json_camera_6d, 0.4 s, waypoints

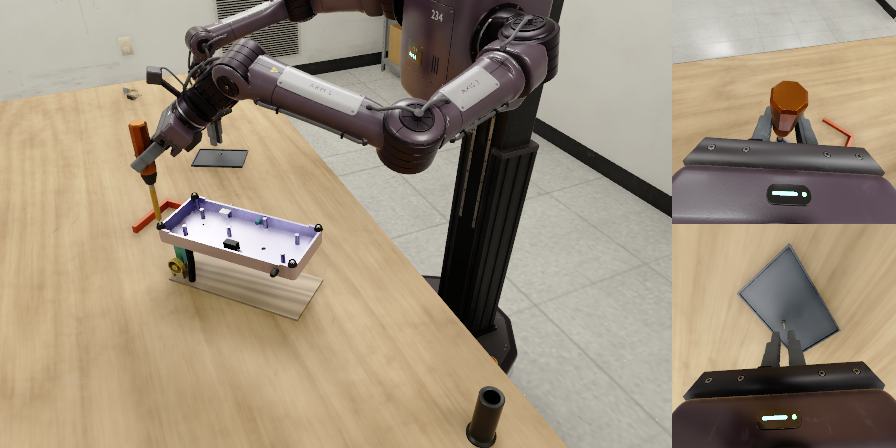R -350 -244 1546, 0 80 60, -58 49 -65, 10. L -354 -118 961, -76 57 31, -11 -59 80, 29. Base. Camera 782, 0 -80 -60
{"right": {"position": [-0.350, -0.244, 1.546], "rotation": [0.817, 0.345, -0.461, -0.576, 0.491, -0.653], "gripper": 0.010}, "left": {"position": [-0.354, -0.118, 0.961], "rotation": [-0.637, -0.571, -0.518, -0.115, -0.595, 0.796], "gripper": 0.029}, "base": [0.000, 0.000, 0.000]}

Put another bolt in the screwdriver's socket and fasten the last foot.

{"right": {"position": [-0.350, -0.245, 1.546], "rotation": [0.817, 0.346, -0.461, -0.576, 0.491, -0.653], "gripper": 0.010}, "left": {"position": [-0.353, -0.116, 0.962], "rotation": [-0.637, -0.571, -0.518, -0.115, -0.595, 0.796], "gripper": 0.020}, "base": [0.000, 0.000, 0.000]}
